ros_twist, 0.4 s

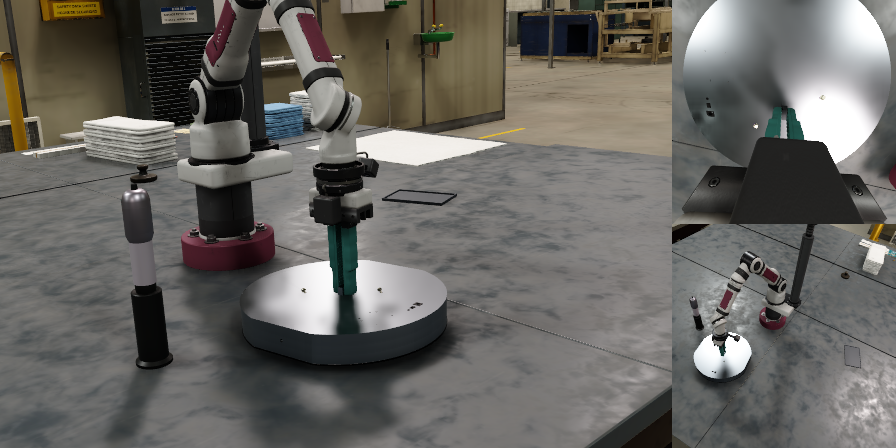R 400 -69 61, 1 0 -100, -98 -21 -1, 8. Camera 1169 -741 435, -73 63 -27, 66 75 -5

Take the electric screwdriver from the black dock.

twist: {linear: {x: -0.001, y: -0.001, z: 0.000}, angular: {x: 0.00, y: 0.00, z: 0.00}}
gripper: {position: 0.022}
